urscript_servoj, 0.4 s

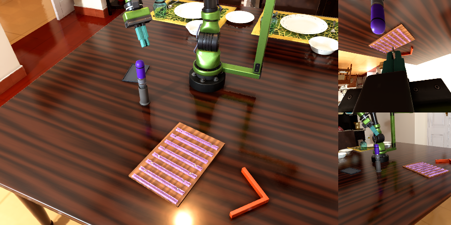R joints -8 -10 -63 110 -7 101 40, 226 -181 288, 36 43 -83, -77 64 0, 5. Camera 1064 321 819, -66 -33 -68, -41 91 -4
servoj([-0.1438, -0.1718, -1.1047, 1.9185, -0.1243, 1.7694, 0.7002])
rq_move(242)

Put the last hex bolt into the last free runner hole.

servoj([0.1534, 0.1217, -0.8185, 1.9112, 0.0040, 2.0091, 0.1581])
